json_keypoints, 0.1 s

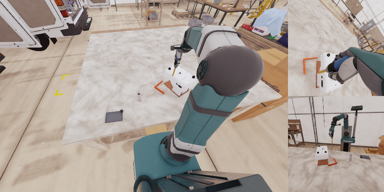R 562 -174 380, -8 -3 -100, 96 -27 -7, 28, tips 16 27 124, 23 71 125, 6 68 125. Base. Camera 13 161 788, 59 -10 -80, -17 -99 0
{"arm": {"points": [572.0, -170.4, 499.2, 539.2, -167.8, 381.4, 584.8, -180.8, 378.0], "thumb": [15.6, 26.6, 123.9], "index": [23.4, 70.6, 125.4], "middle": [5.5, 67.6, 124.6]}, "base": [0.0, 0.0, 0.000]}

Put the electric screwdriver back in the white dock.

{"arm": {"points": [567.7, -121.2, 482.1, 541.3, -121.5, 363.9, 573.0, -127.9, 361.3], "thumb": [18.2, 55.5, 113.0], "index": [21.7, 54.7, 121.5], "middle": [5.5, 56.3, 120.2]}}
